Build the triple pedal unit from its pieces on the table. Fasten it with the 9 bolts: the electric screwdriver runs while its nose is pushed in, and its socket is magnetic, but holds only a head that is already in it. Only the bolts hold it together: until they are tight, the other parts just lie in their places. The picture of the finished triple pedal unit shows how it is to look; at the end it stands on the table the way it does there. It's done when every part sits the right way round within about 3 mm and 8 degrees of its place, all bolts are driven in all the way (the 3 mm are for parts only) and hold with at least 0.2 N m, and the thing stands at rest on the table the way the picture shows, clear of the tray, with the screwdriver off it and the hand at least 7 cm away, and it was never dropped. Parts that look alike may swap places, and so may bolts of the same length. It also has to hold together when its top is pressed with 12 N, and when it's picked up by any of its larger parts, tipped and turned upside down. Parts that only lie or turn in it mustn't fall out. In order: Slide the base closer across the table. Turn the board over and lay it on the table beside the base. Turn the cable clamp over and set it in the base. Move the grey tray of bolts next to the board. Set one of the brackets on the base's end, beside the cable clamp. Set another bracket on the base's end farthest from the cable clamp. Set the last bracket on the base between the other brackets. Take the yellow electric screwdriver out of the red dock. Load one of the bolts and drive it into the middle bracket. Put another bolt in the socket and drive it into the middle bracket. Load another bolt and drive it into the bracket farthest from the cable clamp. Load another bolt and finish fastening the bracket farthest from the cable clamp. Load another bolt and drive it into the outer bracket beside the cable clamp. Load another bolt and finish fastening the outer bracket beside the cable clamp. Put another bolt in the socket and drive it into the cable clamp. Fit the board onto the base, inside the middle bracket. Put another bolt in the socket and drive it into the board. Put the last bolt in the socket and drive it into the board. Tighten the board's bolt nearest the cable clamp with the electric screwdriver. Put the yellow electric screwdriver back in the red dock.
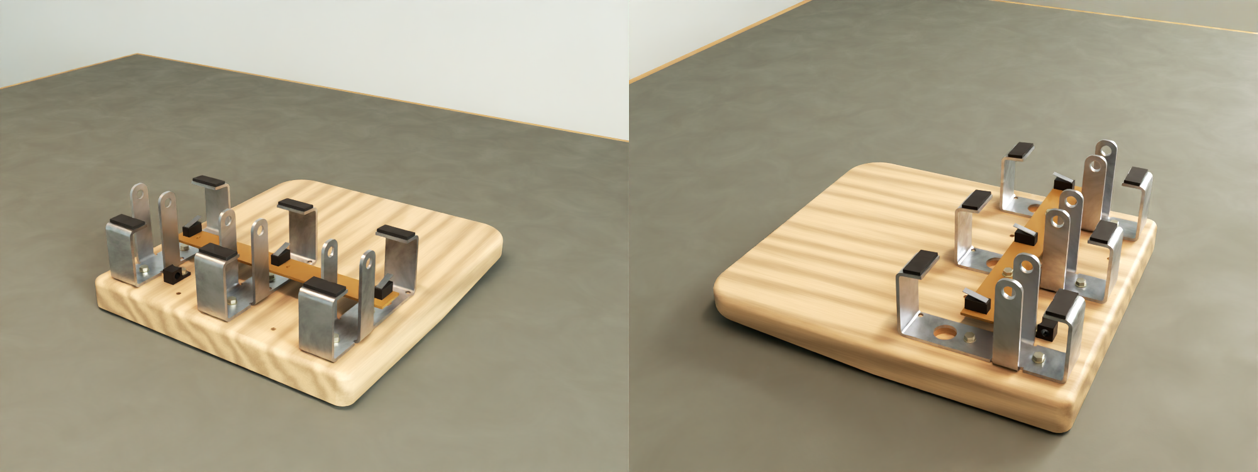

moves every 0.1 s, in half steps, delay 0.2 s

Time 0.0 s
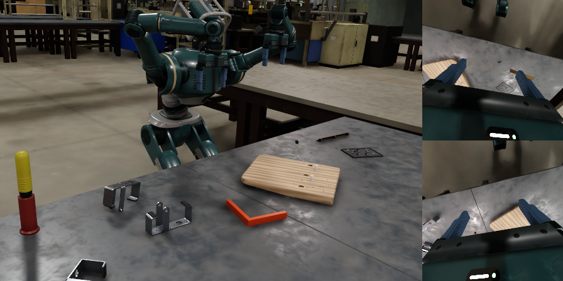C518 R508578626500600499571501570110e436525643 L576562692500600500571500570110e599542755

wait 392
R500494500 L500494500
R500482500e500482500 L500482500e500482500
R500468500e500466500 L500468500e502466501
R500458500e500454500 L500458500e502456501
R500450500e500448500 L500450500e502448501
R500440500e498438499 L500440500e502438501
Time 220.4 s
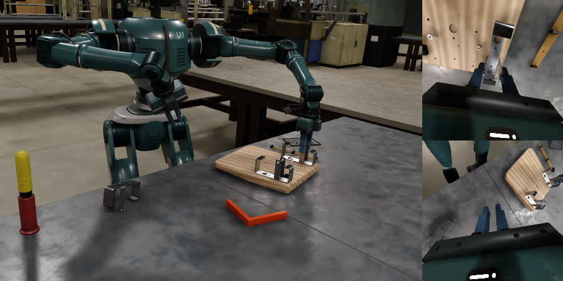C518 R483590549525584547585457532014e397540538 L600628606500600500557500582036e584546674

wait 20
L500500500500500500514
L500500500500500500509
hold
hold
hold
hold
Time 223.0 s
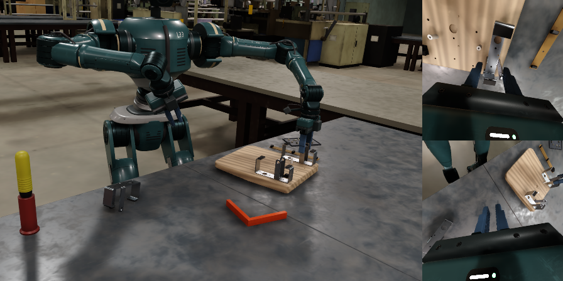C518 R483590549525584547585457532014e397540538 L600628606500600500557500582045e584546674

L500496500
L500488500
L501476498
L501462498
L500450500
L499440502
L499442502
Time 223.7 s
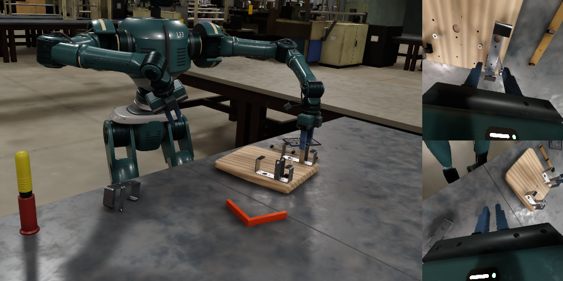C518 R483590549525584547585457532014e397540538 L600623606500600500557500582045e584545675

L499456502
L499474502
L500488500
hold
hold
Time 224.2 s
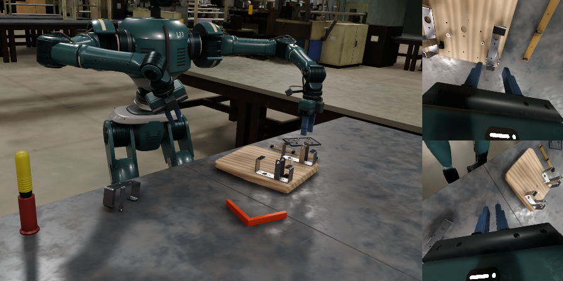C518 R483590549525584547585457532014e397540538 L600611607500600500557500582045e583542678

hold
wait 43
R500500500500500500540
R497502498499502502540
R493508493500506504540
R479518481495512511540
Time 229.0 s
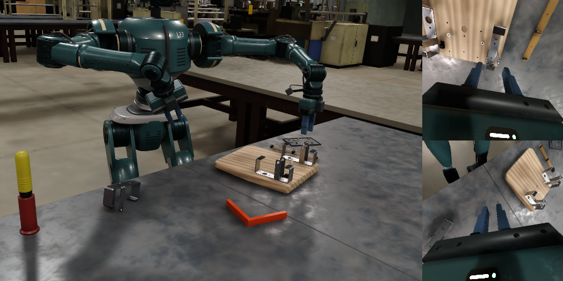C518 R483590549525584547585457532022e397540538 L600610607500600500557500582045e583542678

R461528468491522518540
R447540454486532525537
R437550443484540528500
R433554438482542529500
R431554434482544529500e472490506
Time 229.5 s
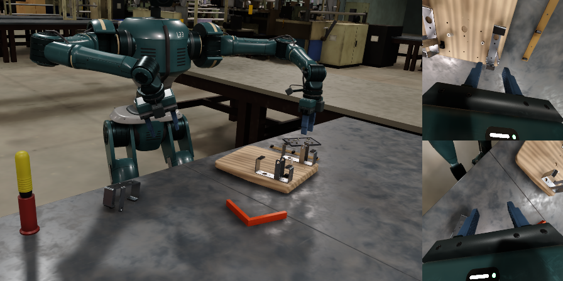C518 R474598541520591536595473516067e392539539 L600610607500600500557500582045e583542678

R431554434478546526500 Le500496500
R431554434477548525500
R434554436477546521500e481500507
R442546439477542516500 Le500500500
R452544452481532514500e489506502
